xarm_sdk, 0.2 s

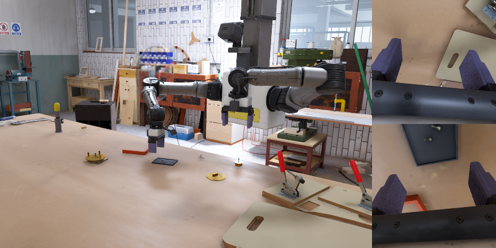R 456 -254 73, 1 0 -100, 88 48 1, 93. L 470 261 291, -8 -2 -100, -34 94 1, 86. Base. Camera 1444 1005 557, -67 -71 -22, -73 69 1
right.set_servo_cartesian([456.0, -253.8, 72.5, 179.6, 0.1, 118.7])
right.set_gripper_position(842)
left.set_servo_cartesian([469.7, 260.8, 291.0, 179.7, -4.8, -160.2])
left.set_gripper_position(775)
base.move(0.0, 0.0, 0.0)

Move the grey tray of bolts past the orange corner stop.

right.set_servo_cartesian([456.0, -252.7, 71.5, 179.6, 0.1, 118.7])
left.set_servo_cartesian([469.7, 260.9, 291.0, 179.7, -4.8, -160.2])
base.move(0.1, 0.0, 0.0)
